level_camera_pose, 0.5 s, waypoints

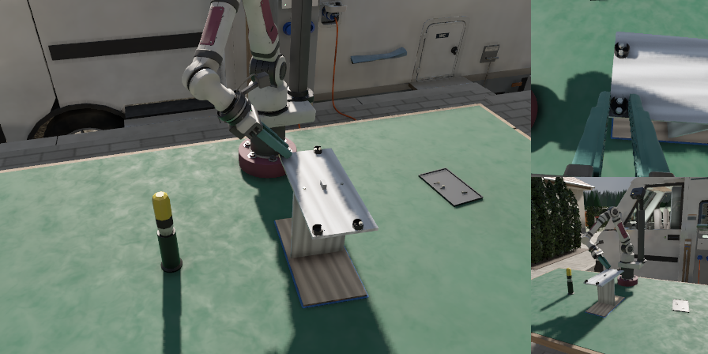R 41 531 850, 68 72 15, 19 2 -98, 19. Camera 745, 0 58 81, 100 0 0
R510633463568572515519502402019

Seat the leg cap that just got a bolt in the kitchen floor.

R510633463568572515519502402017
